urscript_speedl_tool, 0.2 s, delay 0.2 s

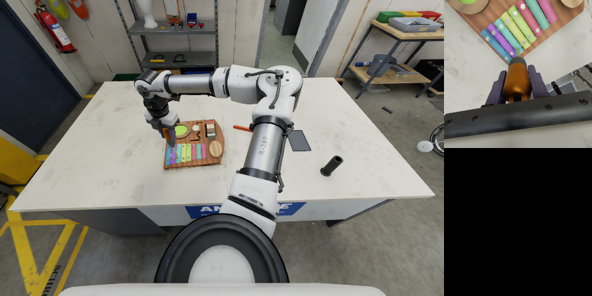R -213 488 443, 0 100 -1, 94 0 -33, 34. Base. Head 0 52. Camera 683, 0 79 62, 100 0 0

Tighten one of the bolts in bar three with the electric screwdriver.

speedl(in_tool([0.000, -0.003, -0.011, 0.02, -0.02, 0.00]), a=5)
rq_move(255)
set_base([0.000, 0.000, 0.00])
set_head([0.00, 0.00])
